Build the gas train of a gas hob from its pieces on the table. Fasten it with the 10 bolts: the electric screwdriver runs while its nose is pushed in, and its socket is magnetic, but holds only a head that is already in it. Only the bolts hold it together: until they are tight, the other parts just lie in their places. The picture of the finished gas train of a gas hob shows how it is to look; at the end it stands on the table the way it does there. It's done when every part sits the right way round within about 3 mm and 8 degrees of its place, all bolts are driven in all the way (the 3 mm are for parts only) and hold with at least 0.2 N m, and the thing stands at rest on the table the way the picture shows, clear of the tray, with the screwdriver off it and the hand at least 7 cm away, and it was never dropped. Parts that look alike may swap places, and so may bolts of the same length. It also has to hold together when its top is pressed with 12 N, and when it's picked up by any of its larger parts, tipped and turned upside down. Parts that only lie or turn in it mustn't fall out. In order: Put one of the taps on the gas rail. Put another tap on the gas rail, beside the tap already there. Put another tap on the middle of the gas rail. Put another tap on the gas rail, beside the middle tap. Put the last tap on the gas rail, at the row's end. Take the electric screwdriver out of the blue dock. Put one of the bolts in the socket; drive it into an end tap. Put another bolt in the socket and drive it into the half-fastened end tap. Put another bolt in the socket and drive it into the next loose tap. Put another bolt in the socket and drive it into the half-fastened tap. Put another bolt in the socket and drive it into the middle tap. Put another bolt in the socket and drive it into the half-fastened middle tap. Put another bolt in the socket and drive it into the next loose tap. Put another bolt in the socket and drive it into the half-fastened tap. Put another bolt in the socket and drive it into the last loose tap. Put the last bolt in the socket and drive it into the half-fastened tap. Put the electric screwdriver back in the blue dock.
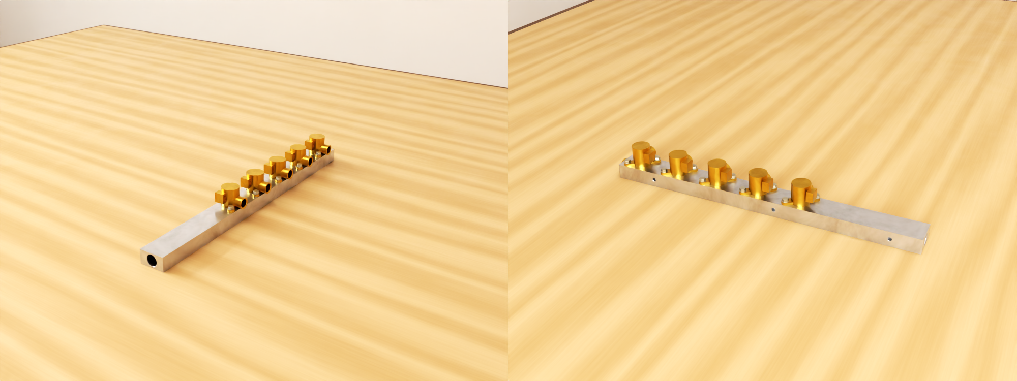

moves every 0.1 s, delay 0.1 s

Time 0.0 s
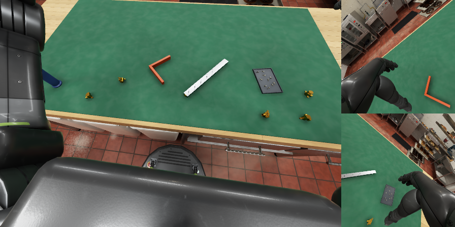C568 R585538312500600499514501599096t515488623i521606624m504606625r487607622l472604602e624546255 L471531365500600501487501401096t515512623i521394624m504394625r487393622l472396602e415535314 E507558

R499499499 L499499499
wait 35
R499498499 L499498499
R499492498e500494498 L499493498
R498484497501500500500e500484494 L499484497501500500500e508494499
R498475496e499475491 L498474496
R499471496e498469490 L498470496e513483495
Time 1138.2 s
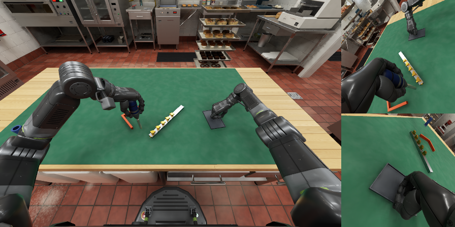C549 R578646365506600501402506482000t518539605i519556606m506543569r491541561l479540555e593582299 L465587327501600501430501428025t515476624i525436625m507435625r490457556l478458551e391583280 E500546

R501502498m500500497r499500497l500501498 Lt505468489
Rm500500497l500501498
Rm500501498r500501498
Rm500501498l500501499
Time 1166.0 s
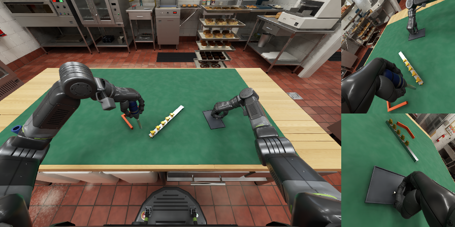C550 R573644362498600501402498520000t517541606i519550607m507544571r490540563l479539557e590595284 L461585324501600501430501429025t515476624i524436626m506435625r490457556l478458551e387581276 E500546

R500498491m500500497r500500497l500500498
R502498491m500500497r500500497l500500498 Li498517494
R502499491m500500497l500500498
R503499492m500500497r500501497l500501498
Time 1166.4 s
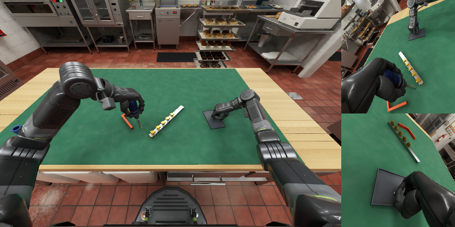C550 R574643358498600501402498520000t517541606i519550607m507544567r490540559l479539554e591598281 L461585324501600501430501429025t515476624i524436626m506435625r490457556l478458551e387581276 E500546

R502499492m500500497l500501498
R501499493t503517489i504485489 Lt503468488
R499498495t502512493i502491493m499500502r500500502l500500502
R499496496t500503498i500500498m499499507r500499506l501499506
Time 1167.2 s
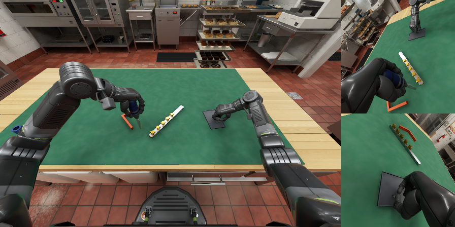C550 R574640355498600501402498520000t517537606i519558608m506543571r490540563l479539557e594599278 L461585324501600501430501429025t515476624i525436626m507435625r490457556l478458551e387581276 E500546

R500493499t500499500m500500502r500500502l500500502
Rm500500502r500500502
Rm500501502 Lt504468489
hold
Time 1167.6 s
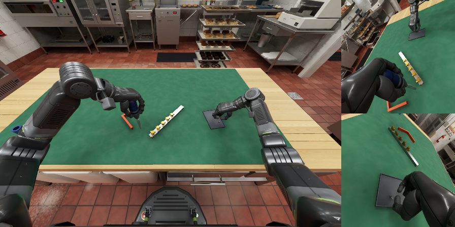C550 R574638355498600501402498520001t517535607i518559608m506543573r490540565l479539559e594599278 L461585324501600501430501429025t515476624i525436626m507435625r490457556l478458551e387581276 E500546

hold
Lm499514494
Lt503469489
Li497516494
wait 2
Lt504468488
hold
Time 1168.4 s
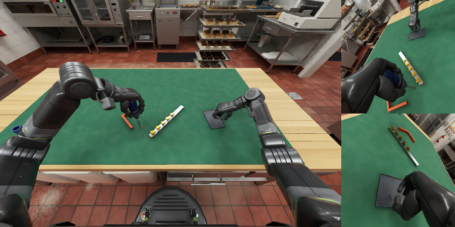C550 R574638355498600501402498520002t517535606i518559608m506544574r490540566l479539559e594598278 L461585324501600501430501429025t515476624i525436626m506435625r490457556l478458551e387581276 E500546

Li496517494
hold
hold
Lt504467488m500515494
hold
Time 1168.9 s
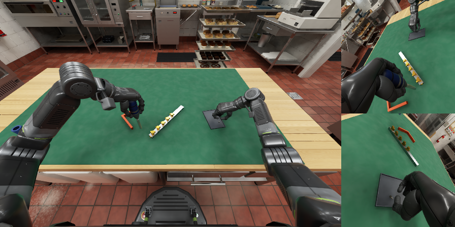C550 R574638355498600501402498520002t517535606i518559608m506544574r490540566l479539559e594599278 L461585324501600501430501429025t515476624i523436626m506436625r490457556l478458551e387581276 E500546

hold
Lt503467488
hold
Lm499514494
Lt503468489i498517494
R500498499500503500500
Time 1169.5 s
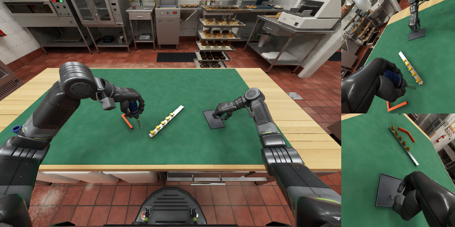C550 R574638355498600501402498520002t517535606i518559608m506544574r490540566l479539559e594599278 L461585324501600501430501429025t515476624i524436626m506435625r490457556l478458551e387581276 E500546

R500498499500507500500
R500499498501513500500
R500499498501519500500 Lt503469489
R500499497501525500500
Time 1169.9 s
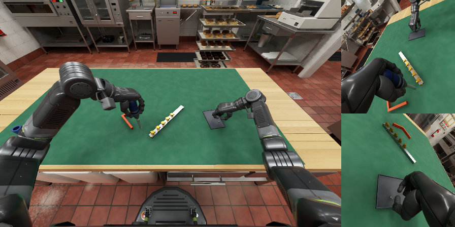C550 R574638355498600501405498532002t517535606i518559608m506544574r490540566l479539559e595600275 L461585324501600501430501429025t515476624i524436626m506435625r490457556l478458551e387581276 E500546

R500499497502530500500
R500500496502534500500
R499499497502534500500
R499499497502534500500
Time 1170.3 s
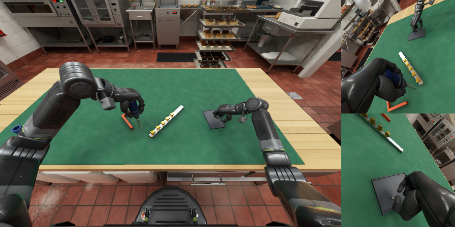C550 R574638354500600504431497573002t517535606i518559608m506544574r490540566l479539559e596610262 L461585324501600501430501429025t515476624i524436626m506435625r490457556l478458551e387581276 E500546

R499499498502534500500
R500499497501533500500
R500498497501533500500t500499500
R500499497501534500500e474517491
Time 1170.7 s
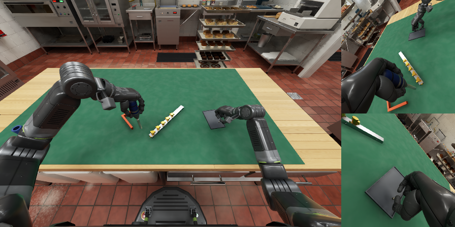C550 R574638353502600506472495596002t517535606i518559608m506544574r490540566l479539559e591616255 L461586324501600501430501429025t515476624i524436626m506435625r490457556l478458551e387581277 E500546

R500499498502534500500
R500500498502534499500
R500500498501534499500
R499500497501534500500
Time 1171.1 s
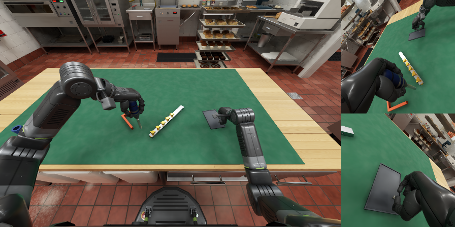C550 R575638353505600507519492598003t517534606i518559608m506544574r490540566l479539559e578622254 L461585324501600501430501429025t515476624i524436626m506435625r490457556l478458551e387581277 E500546

R499499497501534500500e476504509
R499499498501534499500e487499513
R500500498501534499500e493495517
R500500498501534500500e495493520
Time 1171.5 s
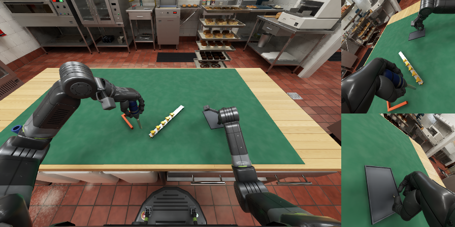C549 R578640356508599506561490579003t517534606i518559608m506544574r490540566l479539559e576624262 L465587328501600501430501428025t515476624i524436626m506435625r490457556l478458551e392583280 E500546

R500500497501534500500i500501500e498490523
R501499497501534500500e492490524
R501499498501533500500
R500499498501530500500
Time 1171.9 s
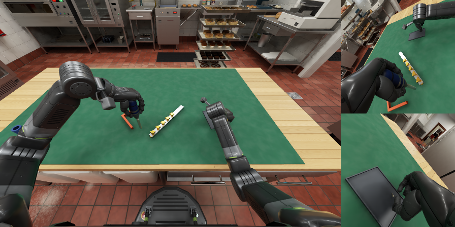C549 R579640355510599504590489542003t517534606i518560608m506544574r490540566l479539559e572621271 L465587328501600501430501428025t515476624i524436626m506435625r490457556l478458551e391583280 E500546

R500499498501526500500
R500499498500520499500
R500499499500514500500
R501499499500507500500
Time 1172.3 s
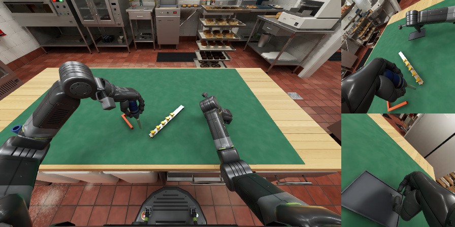C549 R578640355511599501598489513003t517534606i518560608m506544574r490540566l479539559e565618277 L465587328501600501430501428025t515476624i524436626m506435625r490457556l478458551e392583280 E500546

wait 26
Lt504469489
hold
hold
hold
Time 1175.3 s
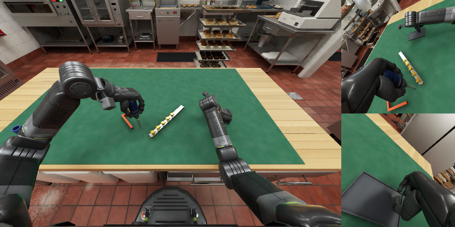C549 R579640355511599501599489512003t517534606i518560608m506544574r490540566l479539559e564618277 L465587328501600501430501428025t515476624i524436626m506435625r490457556l478458551e391583280 E500546

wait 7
Lt503469489
hold
hold
hold
hold
hold
R500501500
R500503501
R500504502
R501504502
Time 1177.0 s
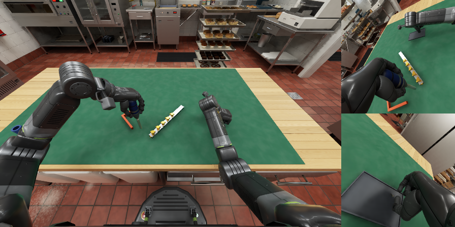C549 R578641355511599501599489512003t517534606i518560608m506544574r490540566l479539559e564618277 L465587328501600501430501428025t515476624i524436626m506435625r490457556l478458551e391583280 E500546

R501505502
R501505501
R500505501
R500504501
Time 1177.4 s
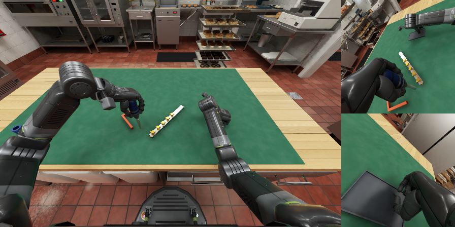C549 R579643356511599501599489512003t517534606i518560608m506544574r490540566l479539559e564618277 L465587328501600501430501428025t515476624i524436626m506435625r490457556l478458551e391583280 E500546

R500504500
R501504499
R501505499
R501505499
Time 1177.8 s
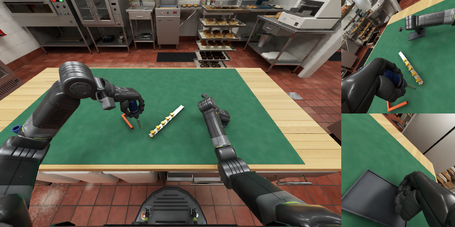C549 R579645357511599501599489512003t517534606i518560608m506544574r490540566l479539559e563618277 L465587327501600501430501428025t515476624i524436626m506435625r490457556l478458551e391583280 E500546

R500505499
R501499499
hold
hold
